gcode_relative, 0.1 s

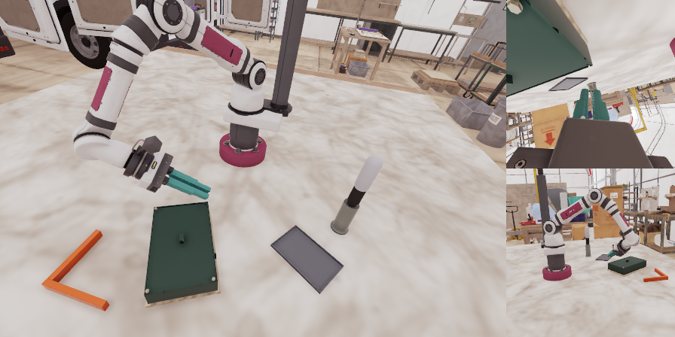R 326 -12 859, -26 81 -53, -94 -9 32, 6. Camera 697 155 1258, -78 -12 -62, -23 97 10

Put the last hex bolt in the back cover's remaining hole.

G91 G1 X-2.5 Y-13.2 Z-4.3 A3.2 B-4.3 C-2.2 S0.1
